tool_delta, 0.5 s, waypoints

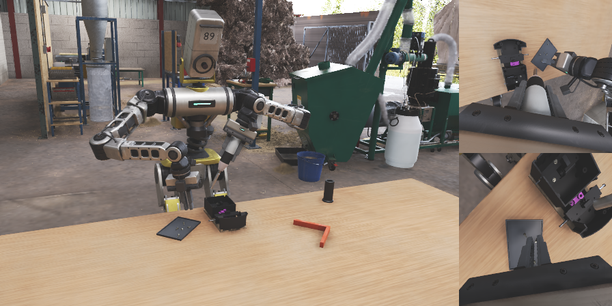R -128 567 1259, 19 98 6, 97 -18 -14, 8. L 5 393 1319, -43 89 -16, -90 -44 -4, 36. Base. Camera 643, 1 28 96, 100 -3 0

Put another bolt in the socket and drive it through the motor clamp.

R488479516521491472501 L501499498499500503490 B500500500
